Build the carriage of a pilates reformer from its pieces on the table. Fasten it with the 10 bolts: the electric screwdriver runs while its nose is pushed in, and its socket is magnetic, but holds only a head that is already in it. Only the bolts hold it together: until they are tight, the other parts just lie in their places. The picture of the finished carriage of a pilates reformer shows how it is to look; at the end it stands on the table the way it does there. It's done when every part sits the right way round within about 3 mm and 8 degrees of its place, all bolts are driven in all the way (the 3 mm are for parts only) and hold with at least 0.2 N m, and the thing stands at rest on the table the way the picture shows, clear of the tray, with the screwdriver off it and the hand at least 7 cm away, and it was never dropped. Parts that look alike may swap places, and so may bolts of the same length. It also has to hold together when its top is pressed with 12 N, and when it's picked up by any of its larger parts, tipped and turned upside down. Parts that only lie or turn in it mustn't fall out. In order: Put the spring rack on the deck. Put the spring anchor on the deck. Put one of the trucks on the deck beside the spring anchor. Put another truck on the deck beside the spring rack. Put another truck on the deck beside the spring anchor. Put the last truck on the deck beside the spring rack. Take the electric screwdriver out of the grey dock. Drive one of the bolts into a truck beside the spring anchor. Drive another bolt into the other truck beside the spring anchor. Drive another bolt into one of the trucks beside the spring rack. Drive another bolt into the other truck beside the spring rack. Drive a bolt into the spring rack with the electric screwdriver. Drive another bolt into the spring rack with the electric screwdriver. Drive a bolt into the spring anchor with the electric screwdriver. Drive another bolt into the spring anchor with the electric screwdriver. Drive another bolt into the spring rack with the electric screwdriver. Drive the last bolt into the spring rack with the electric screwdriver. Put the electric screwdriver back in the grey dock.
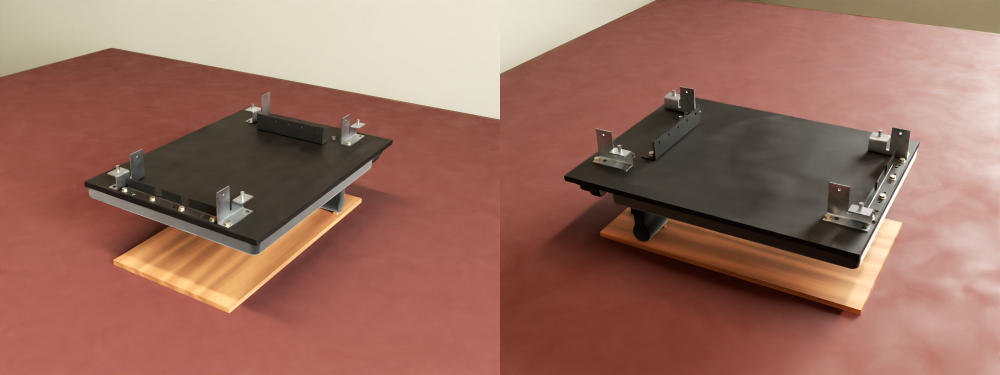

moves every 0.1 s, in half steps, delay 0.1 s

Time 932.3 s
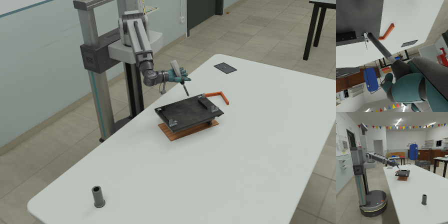C534 R517706642597477489522555580000t537565602i519531574m506529574r492526569l479527569e458693652

R470490400514532513500
R468492401512532514500
R469494402512532514500
R469494402512532514500
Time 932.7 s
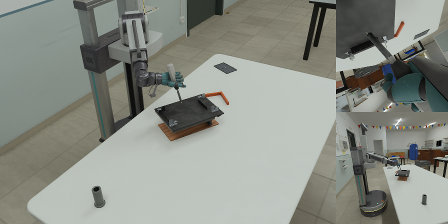C534 R509704621593487466535549579000t537565602i519531574m506529574r492526569l479527569e450689643

R466494402514532513500
R465496403514530513500
R465498403512530514500
R465500403512530514500m499499498
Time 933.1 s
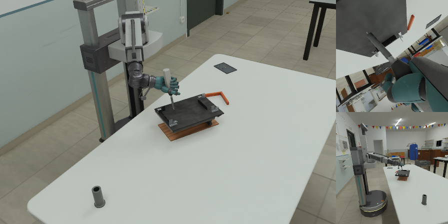C534 R501704600585499447548545575000t537565602i519531574m506529574r492526569l479527569e445685633

R465504403514530513500
R466504409511530512500r499503483
R468504421510526510500
R477502440508520509500m500500498
